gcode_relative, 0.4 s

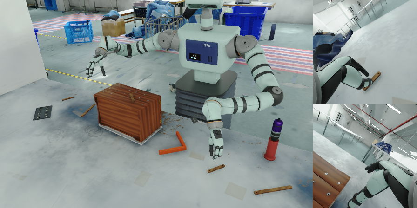R 498 -427 274, 31 23 -92, 95 -8 30, 81, tips 13 -10 103, 18 89 104, 3 90 105. L 575 257 62, 9 -9 -99, -66 -75 1, 2, tips 13 -28 105, 14 -50 106, 5 -37 62. Base. Camera 1340 475 750, -74 -47 -49, -52 85 -4

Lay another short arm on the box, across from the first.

T2 G91 G1 X1.4 Y18.1 Z-30.0 A-0.2 B-0.2 C5.3 S2.1
